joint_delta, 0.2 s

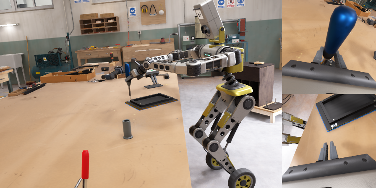R joints 61 68 -64 89 -59 81 -78, 431 -278 78, -7 67 -74, 100 7 -3, 8. L joints 83 13 -77 59 -97 37 -6, 681 -47 180, 57 -64 -52, -74 -67 0, 34. Torso joints 299. Base. Camera 937 1622 521, -19 -95 -26, -97 22 -8

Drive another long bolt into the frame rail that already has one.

R522544491519428566495501 L496498499496501496493490 B500500500
